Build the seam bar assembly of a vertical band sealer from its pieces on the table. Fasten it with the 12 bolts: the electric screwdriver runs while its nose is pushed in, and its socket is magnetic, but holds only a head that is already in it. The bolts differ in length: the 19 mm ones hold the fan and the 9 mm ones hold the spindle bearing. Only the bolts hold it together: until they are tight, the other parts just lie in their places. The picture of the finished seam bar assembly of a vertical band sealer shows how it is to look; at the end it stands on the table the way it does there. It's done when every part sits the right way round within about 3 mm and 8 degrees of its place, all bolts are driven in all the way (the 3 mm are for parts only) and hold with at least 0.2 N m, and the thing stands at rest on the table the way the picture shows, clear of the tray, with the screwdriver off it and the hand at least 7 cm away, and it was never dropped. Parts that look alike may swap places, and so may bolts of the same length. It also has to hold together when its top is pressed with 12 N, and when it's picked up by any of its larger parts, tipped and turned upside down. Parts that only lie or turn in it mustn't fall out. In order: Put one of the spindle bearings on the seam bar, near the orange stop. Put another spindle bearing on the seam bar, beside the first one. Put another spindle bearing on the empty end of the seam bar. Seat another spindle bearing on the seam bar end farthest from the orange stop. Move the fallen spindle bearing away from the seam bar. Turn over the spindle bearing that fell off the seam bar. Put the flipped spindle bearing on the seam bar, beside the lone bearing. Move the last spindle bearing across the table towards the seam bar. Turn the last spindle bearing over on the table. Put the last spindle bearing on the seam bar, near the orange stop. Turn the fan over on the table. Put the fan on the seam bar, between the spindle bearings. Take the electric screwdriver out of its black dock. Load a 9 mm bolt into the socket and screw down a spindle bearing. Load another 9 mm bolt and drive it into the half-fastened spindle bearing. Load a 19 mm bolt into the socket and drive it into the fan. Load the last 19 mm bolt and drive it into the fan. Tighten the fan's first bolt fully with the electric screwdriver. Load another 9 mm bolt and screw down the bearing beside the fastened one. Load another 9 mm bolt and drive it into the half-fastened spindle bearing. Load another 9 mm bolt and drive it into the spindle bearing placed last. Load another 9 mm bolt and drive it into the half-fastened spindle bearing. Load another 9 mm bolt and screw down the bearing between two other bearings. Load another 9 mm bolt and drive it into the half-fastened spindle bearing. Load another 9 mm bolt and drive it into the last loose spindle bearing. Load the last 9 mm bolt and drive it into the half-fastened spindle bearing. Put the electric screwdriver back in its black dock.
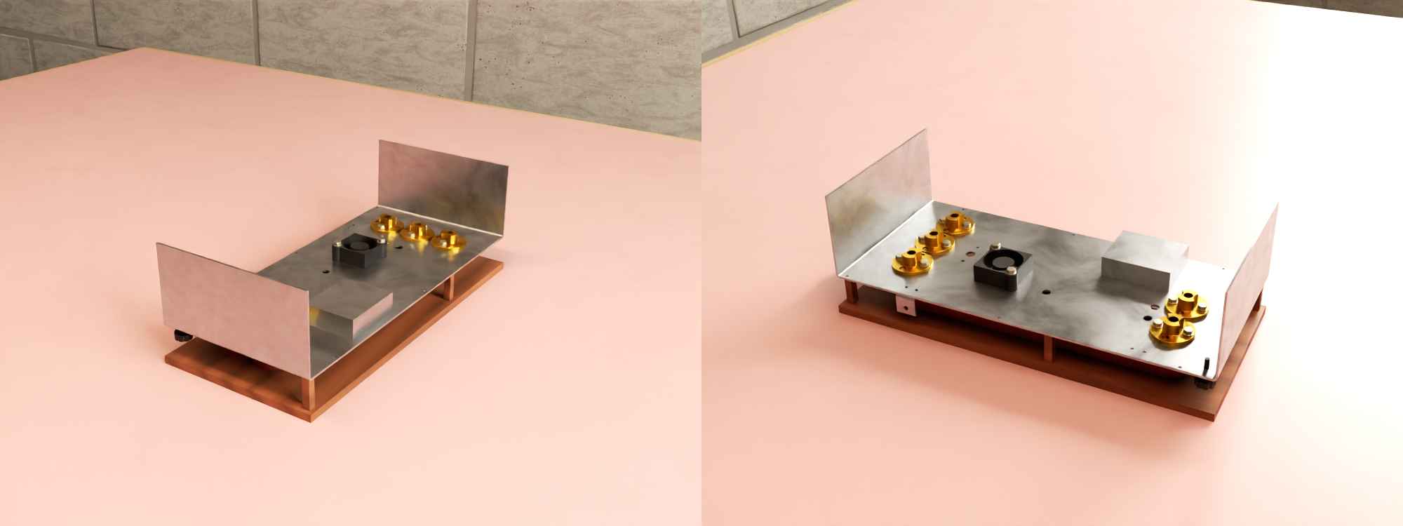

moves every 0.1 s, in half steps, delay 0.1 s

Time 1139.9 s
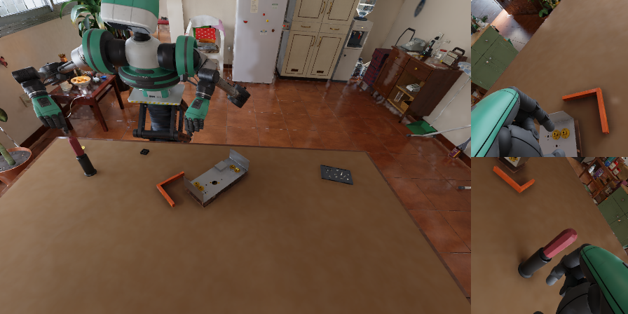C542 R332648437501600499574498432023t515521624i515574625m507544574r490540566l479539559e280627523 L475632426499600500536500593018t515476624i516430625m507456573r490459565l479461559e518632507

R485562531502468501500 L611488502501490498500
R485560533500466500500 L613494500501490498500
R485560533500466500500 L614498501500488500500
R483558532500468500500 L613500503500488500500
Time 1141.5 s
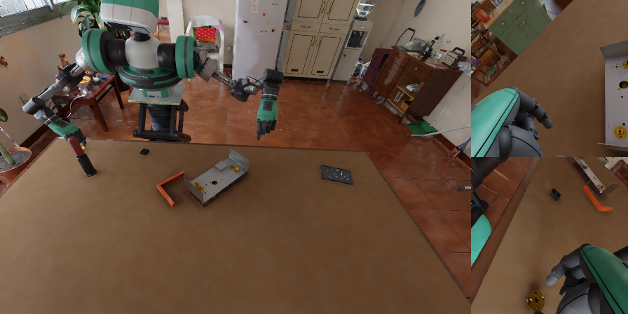C542 R324681452502600500598497481023t515521624i515574625m507544574r490540566l479539559e287636536 L539630427500600500515500599023t515480625i515427625m507456575r490459566l479461560e522628516

hold
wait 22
R500506500
R501512498
R503516499501498498500
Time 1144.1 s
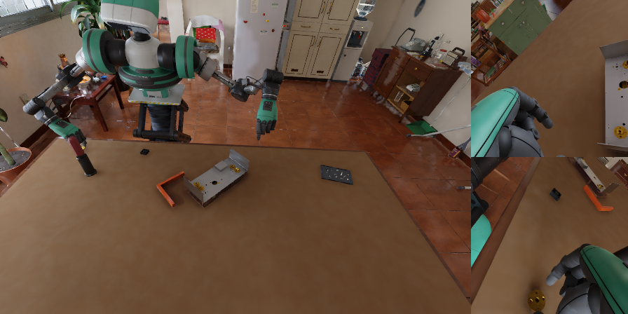C542 R325682452502600500598498481023t515521624i515574625m507544574r490540566l479539559e287636536 L539630427500600500515500599023t515480625i515427625m507456575r490459566l479461560e522628516

R503516499
R502516501
R500514500
R502510501
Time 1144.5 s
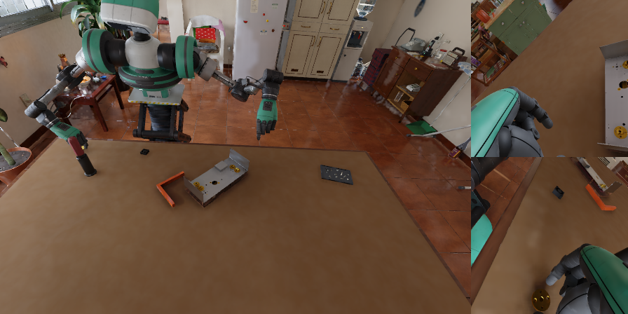C542 R325685452503600500598497482023t515521624i515574625m507544574r490540566l479539559e287637535 L539630427500600500515500599023t515480625i515427625m507456575r490459566l479461560e522628516

R502508501
R502508501
R500508500
hold
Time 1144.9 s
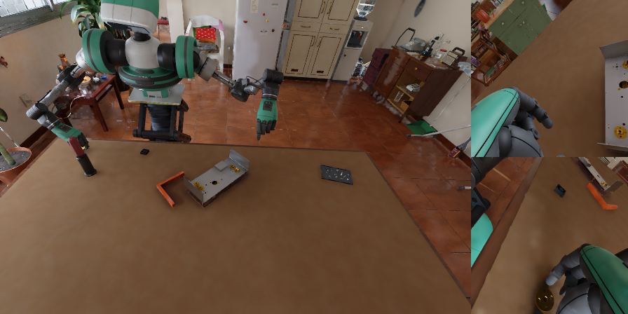C542 R325687452503600500598497482023t515521624i515574625m507544574r490540566l479539559e288637535 L539630427500600500515500599023t515480625i515427625m507456575r490459566l479461560e522628516

R500504500
Rt500501501i500498500
Rt500504501i500495500
Rt500505500i500495500
Rt500506500i500495500
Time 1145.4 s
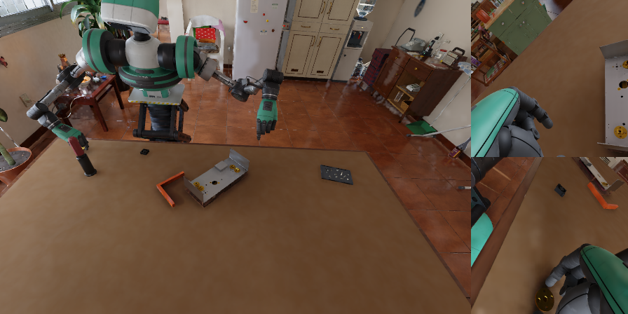C542 R325687452503600500598497482021t516521625i515570626m507544574r490540566l479539559e288637535 L539630427500600500515500599023t515480625i515427625m507456575r490459566l479461560e522628516

Rt500506500i500495500
Rt499507500i500495500
Rt499508499i500494500
Rt499509499i500494500
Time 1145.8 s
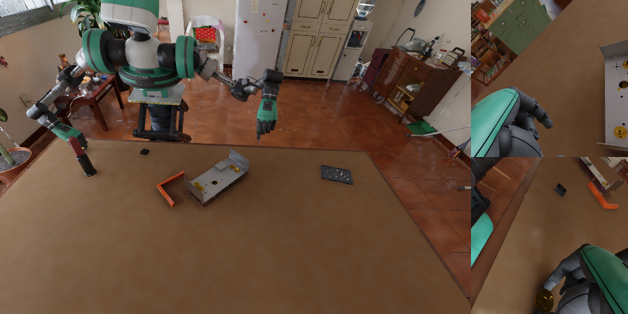C542 R325687452502600500598498482017t516523626i515565626m507544574r490540566l479539559e287637535 L539630427500600500515500599023t515480625i515427625m507456575r490459566l479461560e522628516

Rt500507498i500497499
Rt500511498i501494498m500499499r500500499l500500499
Rt500514497i501491497m500500497r500500497l501500497
hold
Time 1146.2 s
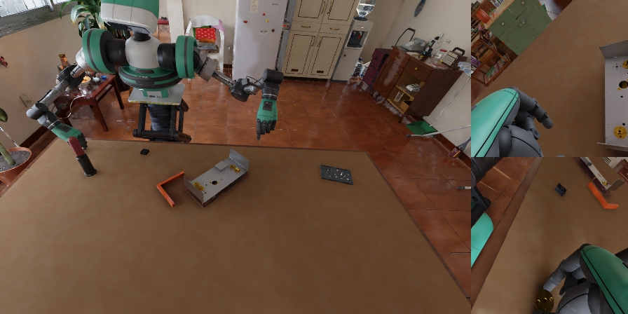C542 R325687452502600500598498482015t515523625i515563626m507544573r490540565l479539559e287637535 L539630427500600500515500599023t515480625i515427625m507456575r490459566l479461560e522628516

Rm500500497r500500497l501501497
Rm500500497r500500497
Rm500500497r500500497l500500498
Rm500500497r500500497l500500498
Rm500500497l500500498
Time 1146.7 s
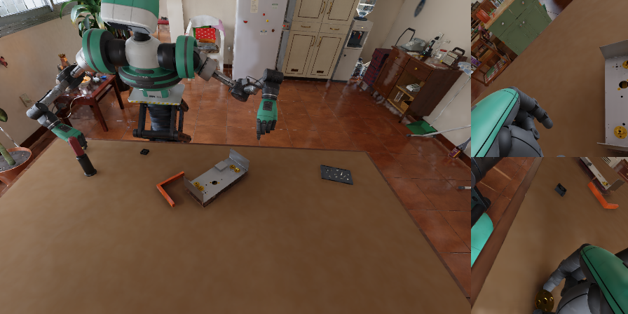C542 R325687452502600500598498482015t515523625i515562625m507544569r490540561l479540555e287637535 L539630427500600500515500599023t515480625i515427625m507456575r490459566l479461560e522628516

Rm500500497r500501497l500501498
Rm500500497l500501498
Rm500500497
Rm500501498r500501499l500501499
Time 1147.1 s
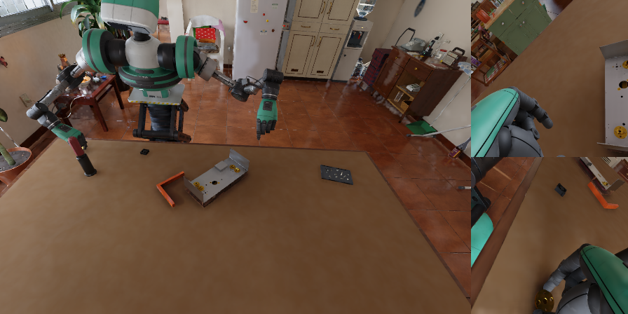C542 R325687452502600500598498482015t515523625i515562625m507544565r490541558l479540552e287637535 L539630427500600500515500599023t515480625i515427625m507456575r490459566l479461560e522628516

hold
Rr499501499
Rt501514497r499501499
hold
Rr500501499
hold
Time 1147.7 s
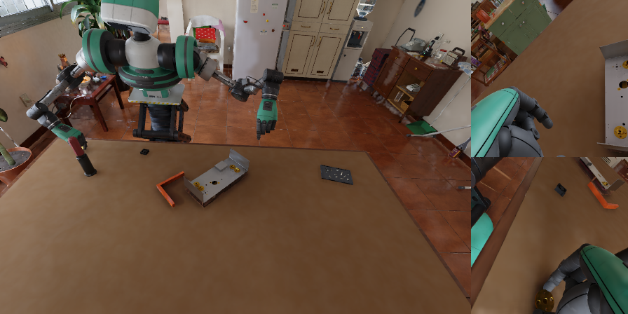C542 R325687452502600500598498482015t515524625i515563625m507545563r490542556l479542551e287637535 L539630427500600500515500599023t515480625i515427625m507456575r490459566l479461560e522628516

hold
R501502498t500512498i501493498
R501500498r500500501
R506494499t500511498i501493498m499499501
R516486498t500510498i501493498l500500501
R537484495t501509498m500500502r500500501
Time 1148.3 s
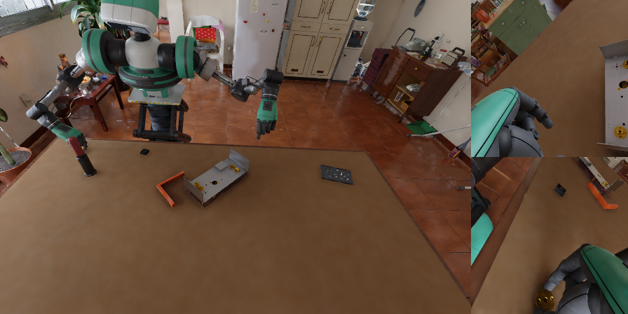C542 R326687452503600500598497482014t515525625i515564626m507545563r490543557l479542551e287637535 L539631427500600500515500599023t515480625i515427625m507456575r490459566l479461560e522628516

R562492493
R582498489t501508498m500500501l500499501
R589500485
R593498483m500500501r500499501
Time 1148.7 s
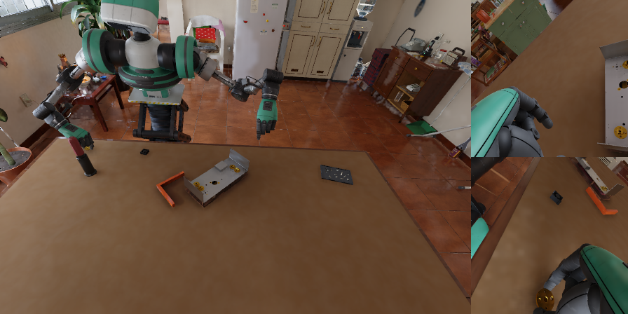C542 R337685451503600500598497482014t515526625i515565626m507545565r490543558l478541552e288638531 L539630427500600500515500599023t515480625i515427625m507456575r490459566l479461560e522628516

R596496482
R597496480m500500501
R598498479
R599498477
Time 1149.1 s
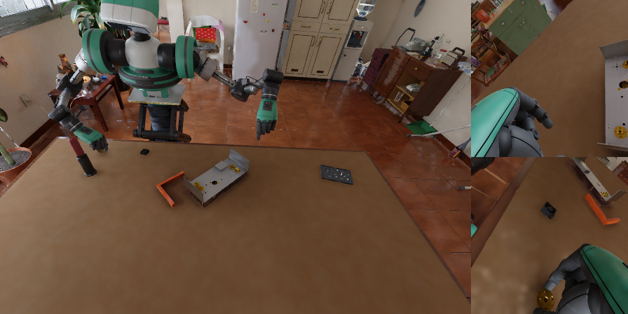C542 R355685447503600501598498482014t515525625i515564626m507544566r490542558l478541553e291644522 L539630427500600500515500599023t515480625i515427625m507456575r490459566l479461560e522628516

R599498477
R596498478
R596500478
R596500478t500507499
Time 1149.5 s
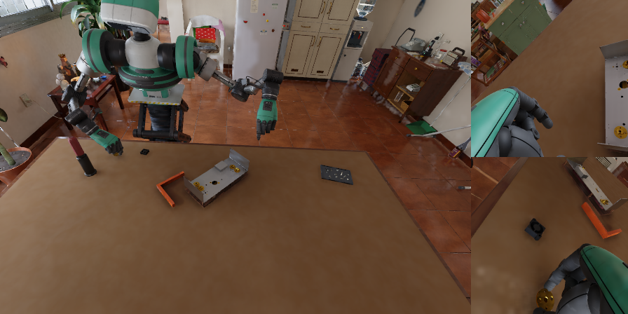C542 R373685443503600501598498482014t515526625i515564626m507544566r490542558l478541553e301652510 L539630427500600500515500599023t515480625i515427625m507456575r490459566l479461560e522628516

R596500478e573530452
R594500474l501500501
R591500472
R589500468
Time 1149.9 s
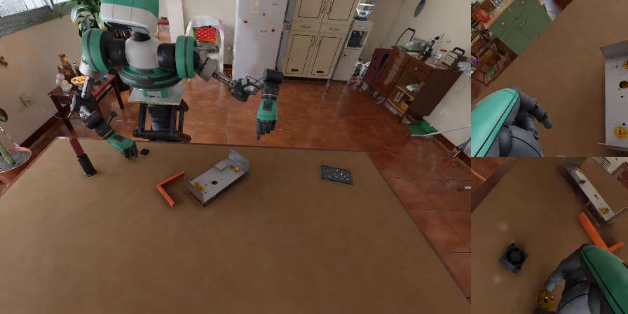C542 R394685438503600501598498482014t515525625i515564626m507544566r490542558l478540553e315658500 L539630427500600500515500599023t515480625i515427625m507456575r490459566l479461560e522628516

R589500468
R588498465
R588498462
R589496460e557476439
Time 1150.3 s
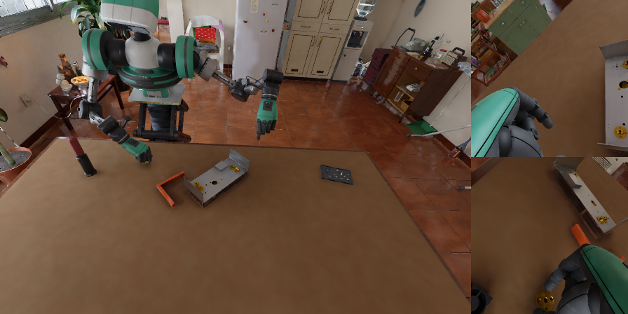C542 R412685432503600501598498482014t515525625i515564626m507544566r490542559l479540554e330659490 L539630427500600500515500599023t515480625i515427625m507456575r490459566l479461560e522628516

R588496462e545462429
R575498466
R556506477
R534510489
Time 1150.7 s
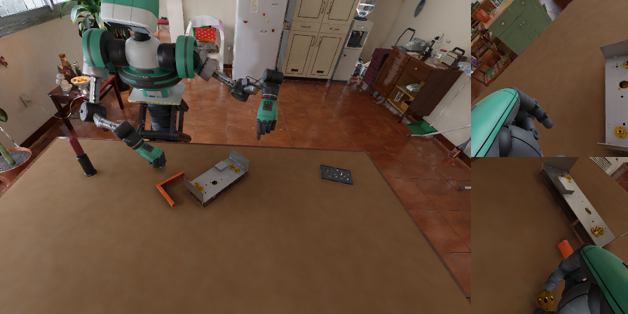C542 R430685424502600500598498482014t515525625i515564626m507544566r490542559l479540554e341653478 L539631427500600500515500599023t515480625i515427625m507456575r490459566l479461560e522628516

R513508494
R501506498
R498504499
R497504501t501508498
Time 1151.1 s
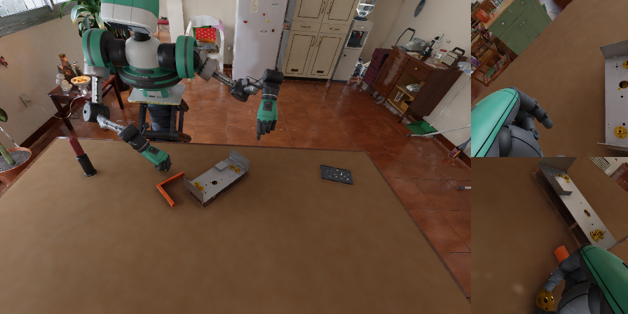C542 R434687423503600500598497482014t515525625i515564626m507544566r490542559l479540554e345652477 L539631427500600500515500599023t515480625i515427625m507456575r490459566l479461560e522628516

hold
R500502500t500504499i500496499
Rt500499500i500499500
Ri500501500
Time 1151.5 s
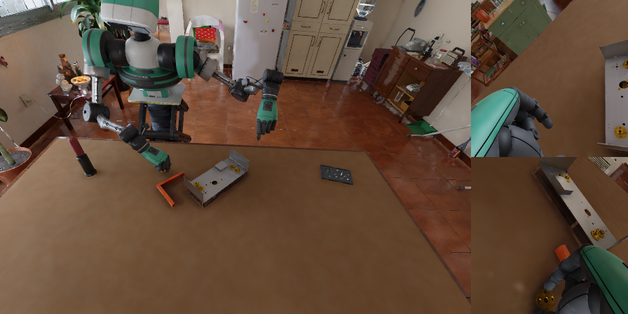C542 R434687423503600500598497482014t515525625i515564626m507544566r490542559l479540554e345652477 L539631427500600500515500599023t515480625i515427625m507456575r490459566l479461560e522628516

Rt500498500i500502500
Rt500498500i500502500
Rt500497500i500503500
Rt500493500i500507500m500500502r500500502l500500502
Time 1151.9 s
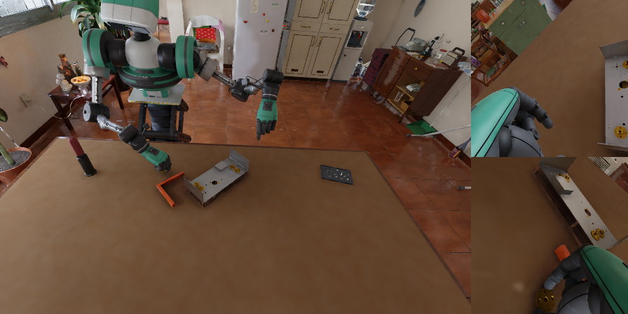C542 R434687423503600500598497482017t515523625i515567626m507544566r490542559l479540554e345652477 L539631427500600500515500599023t515480625i515427625m507456575r490459566l479461560e522628516

Rt500493500r500498503l500500503
Rm500500506r500498504
Rr500498503
Rm500499505r500500502l500500502
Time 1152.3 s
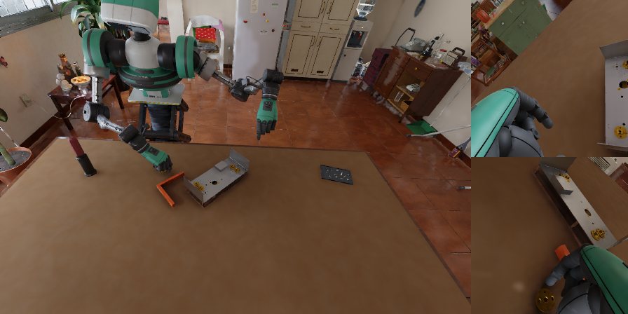C542 R434687423503600500598497482026t515518624i515573626m507544569r490540562l479540556e345652477 L539631427500600500515500599023t515480625i515427625m507456575r490459566l479461560e522628516

Rt500499500m500500502r500500502
R499496502m500500501
R499494502t500501500r500501502l500499502
R500488500t500502500m500500501
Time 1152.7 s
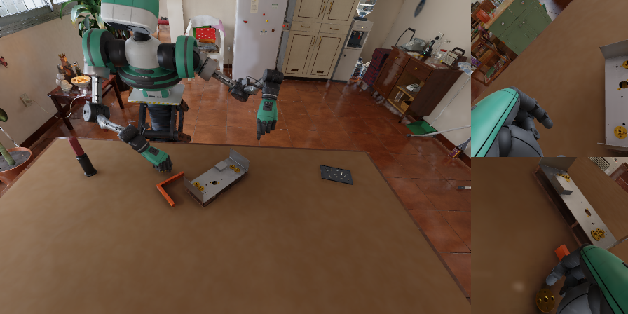C542 R434687423503600500598497482027t515517624i515574626m507544574r490539565l478540558e345652477 L539631427500600500515500599023t515480625i515427625m507456575r490459566l479461560e522628516

R501482498t500503500
R500474500
R499472502t500502500
R499476502
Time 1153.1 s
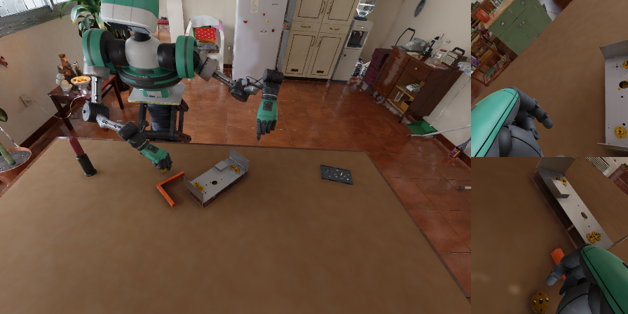C542 R434683423503600500598497482025t515519624i515574626m507544574r490540566l478539560e345652476 L539631427500600500515500599023t515480625i515427625m507456575r490459566l479461560e522628516

hold
hold
hold
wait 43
R500486500
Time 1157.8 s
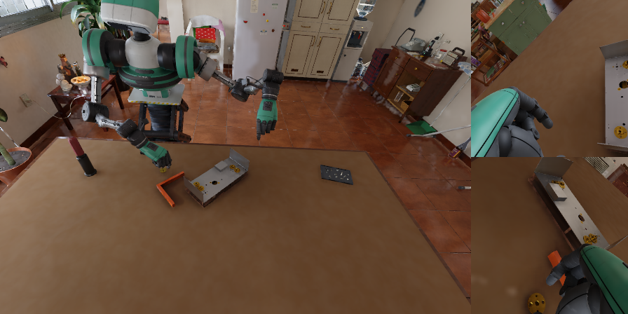C542 R434681423503600500598497482024t515520624i515574626m507544574r490540566l478539560e345651475 L539631427500600500515500599023t515480625i515427625m507456575r490459566l479461560e522628516

R500462500
R499436497e491472470
R498420499e484460458
R497418501
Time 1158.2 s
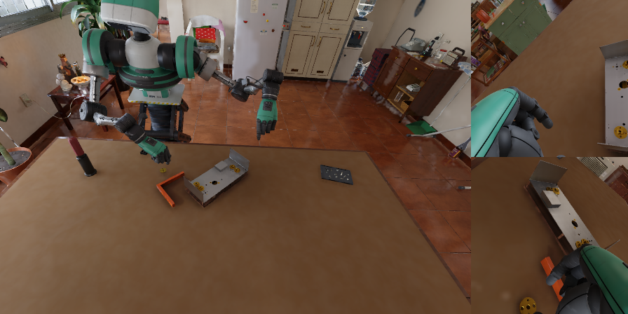C542 R434672422503600500598497482024t515520624i515574626m507544574r490540566l478539560e344649473 L539630427500600500515500599023t515480625i515427625m507456575r490459566l479461560e522628516

R499426502
R500448500
R502472501
hold
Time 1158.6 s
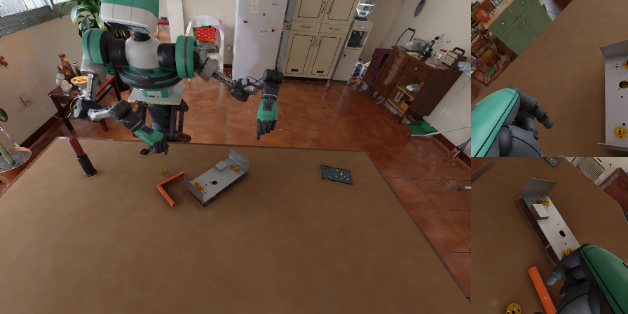C542 R434660423503600500598497482024t515520624i515574626m507544574r490540566l478539560e343643467 L539631427500600500515500599023t515480625i515427625m507456575r490459566l479461560e522628516

hold
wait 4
B500501500
B500505500
R500500500 B500511500
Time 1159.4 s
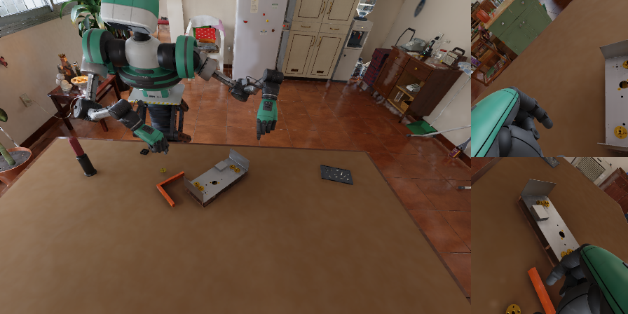C542 R434659423503600500598497482024t515520624i515574626m507544574r490540566l478539560e344643467 L539630427500600500515500599023t515480625i515427625m507456575r490459566l479461560e522628516

B500517500
B500524500
B500530500
B499536500
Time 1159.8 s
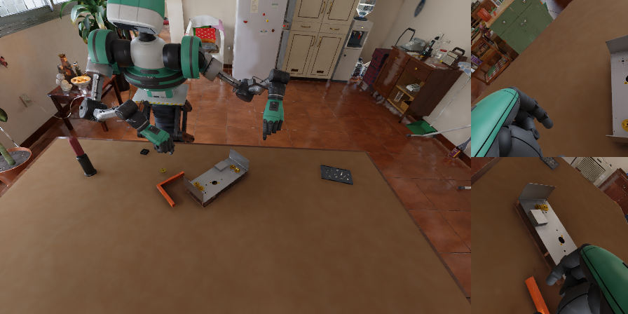C542 R442659423503600500598497482024t515520624i515574626m507544574r490540566l478539560e350643467 L546630427500600500515500599023t515480625i515427625m507456575r490459566l479461560e528628516

B499541500
B499547500
B500551501
B500555501
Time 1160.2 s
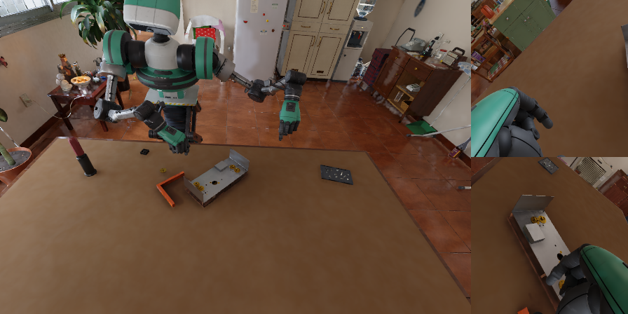C542 R456659423503600500598497482024t515520624i515574626m507544574r490540566l478539560e366643468 L561630428500600500515500599023t515480625i515427625m507456575r490459566l479461560e544628517

B500557500
B499560500
B499561500
B499562500
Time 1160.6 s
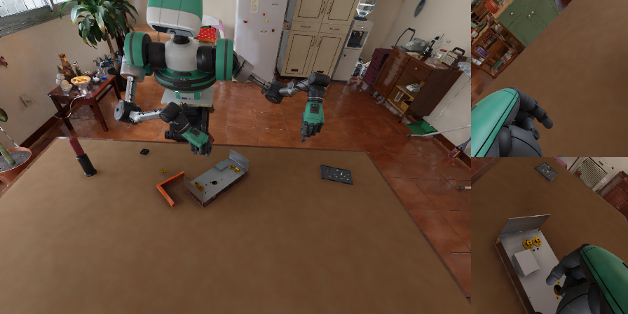C542 R479659424503600500598497482024t515520624i515574626m507544574r490540566l478539560e389643468 L584631428500600500515500599023t515480625i515427625m507456575r490459566l479461560e567628518

B500561500
B500560501
B500559501
B499557500
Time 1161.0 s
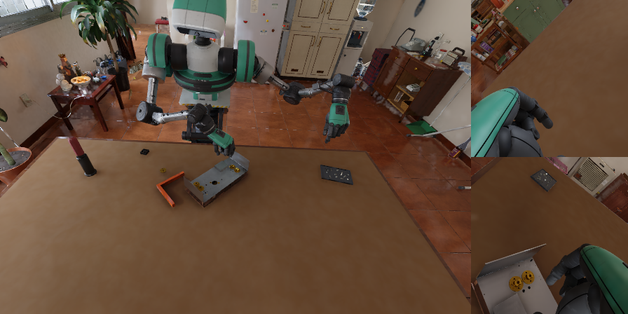C542 R507659424503600500598497482024t515520624i515574626m507544574r490540566l478539560e413643468 L612631429500600500515500599023t515480625i515427625m507456575r490459566l479461560e591628518

B499553500
B499549500
L497496501 B500545501
B500540500
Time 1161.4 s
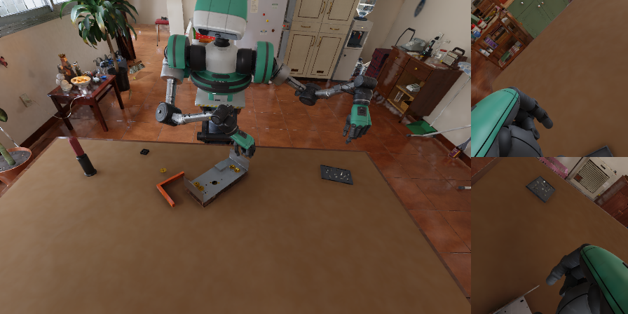C542 R528659425503600500598497482024t515520624i515574626m507544574r490540566l478539560e435643469 L633631430500600500515500599023t515480625i515427625m507456575r490459566l479461560e613628519

B500534500
B500528500
B500522500
B500515500
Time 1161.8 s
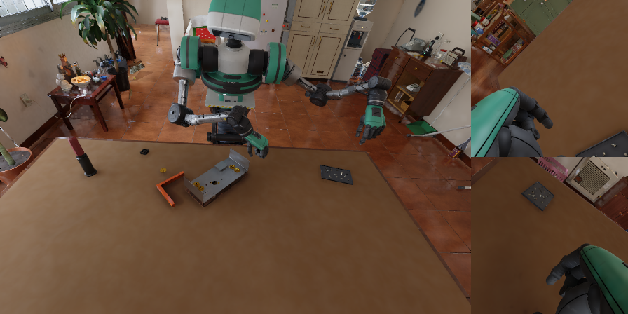C542 R542659425503600500598497483024t515520624i515574626m507544574r490540566l478539560e449643469 L647631430499600500515500599023t515480625i515427625m507456575r490459566l479461560e627628519

B500509500
hold
hold
hold
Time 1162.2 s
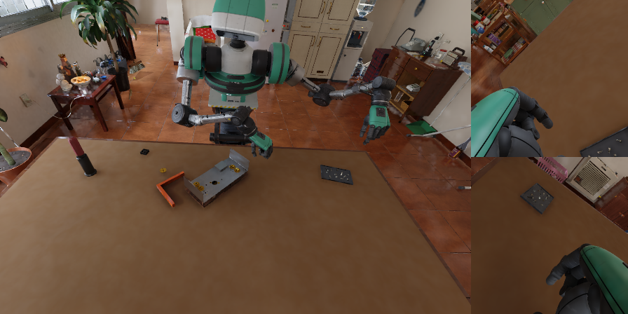C542 R545659425503600500598497483024t515520624i515574626m507544574r490540566l478539560e454643469 L650631430500600500515500599023t515480625i515427625m507456575r490459566l479461560e632628519

hold
hold
hold
hold
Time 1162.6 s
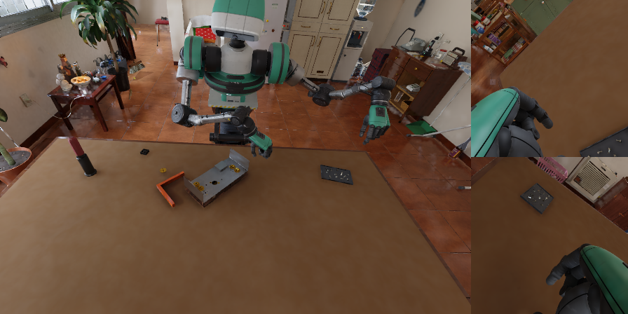C542 R545659425503600500598497483024t515520624i515574626m507544574r490540566l478539560e454643469 L650630430500600500515500599023t515480625i515427625m507456575r490459566l479461560e632628519

hold
hold
hold
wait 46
R488492499499502497500e482496498
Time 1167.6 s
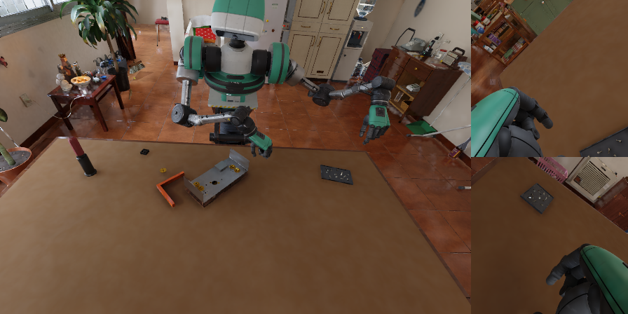C542 R544659425503600500598497483024t515520624i515574626m507544574r490540566l478539560e454643469 L649630430500600500515500599023t515480625i515427625m507456575r490459566l479461560e632628519

R471480500496504495500
R441484499493510488500
R412498499492516483500
R390510499489520483500
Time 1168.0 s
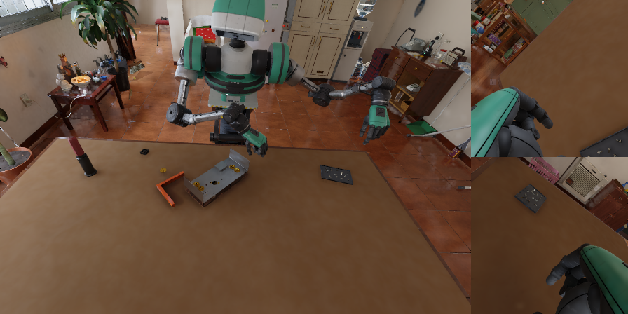C542 R537657425508600497597491478024t515520624i515574626m507544574r490540566l478539560e447644471 L650630430500600500515500599023t515480625i515427625m507456575r490459566l479461560e632628519

R385510500488520485500
R386508501486522488500
R388508502487524491500
R389512501485524497500
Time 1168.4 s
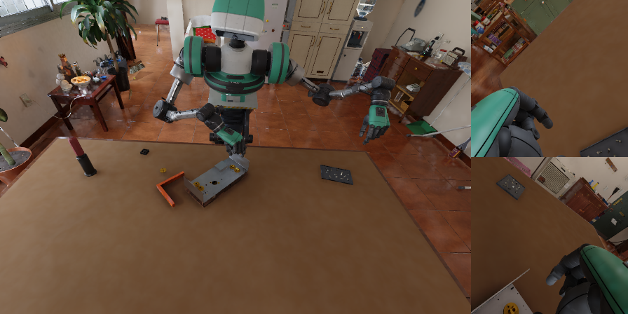C542 R514658424517597485591478465024t515520624i515574626m507544574r490540566l478539560e426649485 L649630430500600500515500599023t515480625i515427625m507456575r490459566l479461560e632628519

R392516500484524502500
R392520500482524505500
R392522500482524509500
R394522501481524514500
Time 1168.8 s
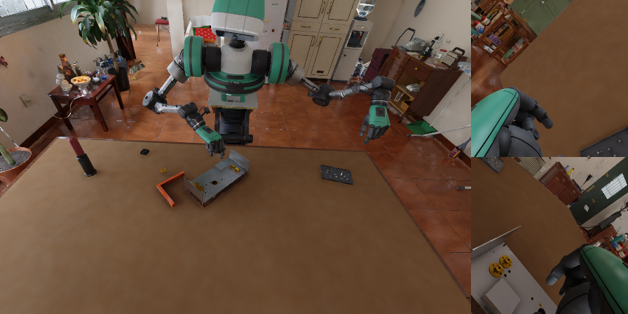C542 R492662424513595472584474453024t515520624i515574626m507544574r490540566l478539560e409646502 L649630430500600500515500599023t515480625i515427625m507456575r490459566l479461560e632628519

R397522504482522517500
R398524505483522522500
R400528503482520527500
R399532500481518528500e477470559
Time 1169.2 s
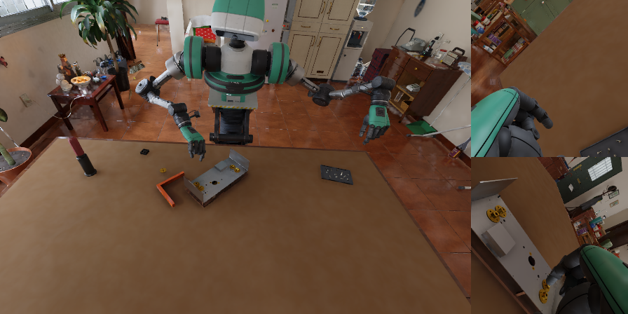C542 R471666424496591459579477443024t515520624i515574626m507544574r490540566l478539560e397638517 L649630430500600500515500599023t515480625i515427625m507456575r490459566l479461560e632628519

R399536500482516531500
R402536500482514534500
R406536500483512537500
R412536499486510536500
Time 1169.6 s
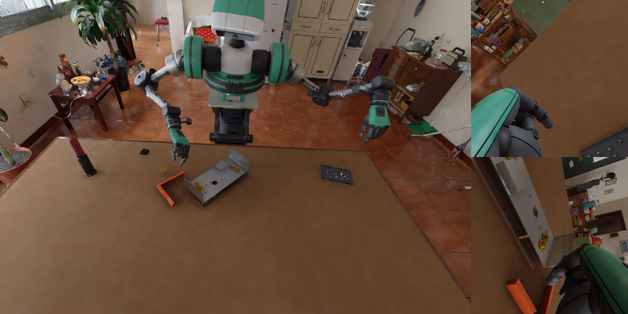C542 R450672423473582449577486438024t515520624i515574626m507544574r490540566l478539560e393632528 L649630430500600500515500599023t515480625i515427625m507456575r490459566l479461560e632628519

R416534500487508534500
R436534498490506527500
R464536500493504517500
R486528500
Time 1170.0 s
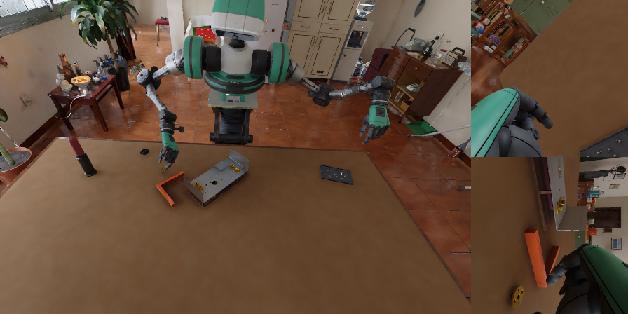C542 R435679422455570444576496435024t515520624i515574626m507544574r490540566l478539560e394632536 L649630430500600500515500599023t515480625i515427625m507456575r490459566l479461560e632628519

R494514501501500503500
hold
hold
hold
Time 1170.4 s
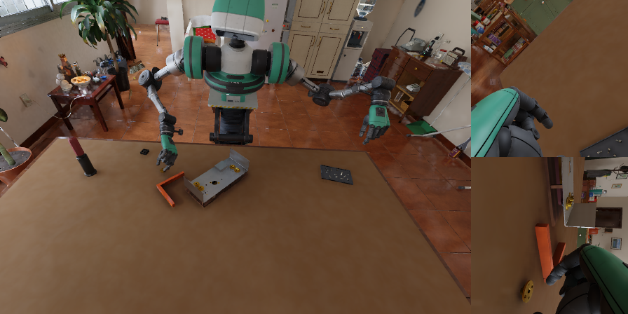C542 R433682423454569444576498435024t515520624i515574626m507544574r490540566l478539560e395634537 L649630430500600500515500599023t515480625i515427625m507456575r490459566l479461560e632628519

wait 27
R502504501
R502512501
R503516499
R503516499498500499500
